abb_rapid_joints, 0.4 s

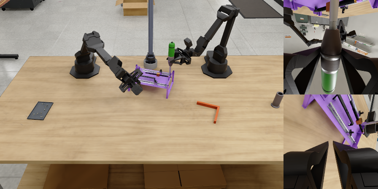R joints 34 42 55 39 95 3, 406 -79 124, -50 43 -75, -33 71 62, 9. L joints 64 -8 151 1 -54 0, 241 112 196, 46 -89 2, 89 46 -1, 36. Camera 1519 -42 956, -78 -1 -63, -1 100 -1
T_ROB_R: MoveAbsJ [34.2,41.5,55.2,39.5,94.7,3.0], vmax, fine, tool0;
T_ROB_R: g_MoveTo 9.2;
T_ROB_L: MoveAbsJ [63.6,-7.9,151.0,1.0,-54.0,0.2], vmax, fine, tool0;
T_ROB_L: g_MoveTo 36.3;

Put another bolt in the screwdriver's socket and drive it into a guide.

T_ROB_R: MoveAbsJ [25.7,40.4,57.2,33.8,92.2,2.5], vmax, fine, tool0;
T_ROB_L: MoveAbsJ [63.6,-7.7,151.0,1.0,-54.2,0.1], vmax, fine, tool0;
T_ROB_L: g_MoveTo 26.1;
